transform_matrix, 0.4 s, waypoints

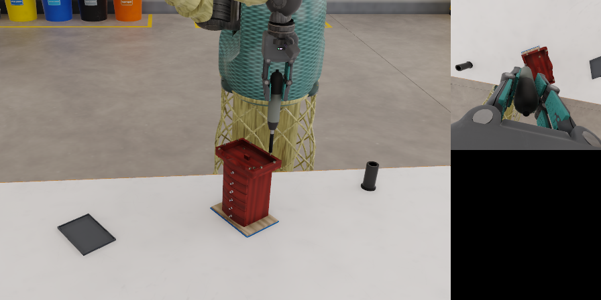R 669 -18 392, 1 0 -100, 10 -100 0, 30. Base. Camera 1823 -93 854, -87 -4 -49, -6 100 3
matrix: 0.995 0.099 0.009 0.669 0.099 -0.995 -0.002 -0.018 0.008 0.003 -1.000 0.392; gripper: 0.030
base: 0.000 0.000 0.000

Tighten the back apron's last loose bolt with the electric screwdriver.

matrix: 0.995 0.099 0.007 0.669 0.099 -0.995 -0.003 -0.017 0.006 0.004 -1.000 0.387; gripper: 0.000
